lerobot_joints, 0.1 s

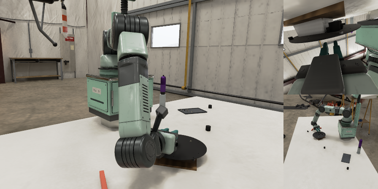R joints 28 82 -3 71 43 103 16, 399 -89 845, -34 93 -15, -94 -34 0, 20. Camera 806 -572 1091, -74 65 -19, 66 75 2
{"j1.pos": 27.7, "j2.pos": 82.4, "j3.pos": -2.6, "j4.pos": 71.1, "j5.pos": 43.3, "j6.pos": 103.0, "j7.pos": 16.1, "grip.pos": 22}

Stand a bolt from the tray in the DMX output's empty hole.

{"j1.pos": 23.3, "j2.pos": 77.1, "j3.pos": -2.2, "j4.pos": 78.0, "j5.pos": 44.7, "j6.pos": 95.7, "j7.pos": 16.3, "grip.pos": 26}
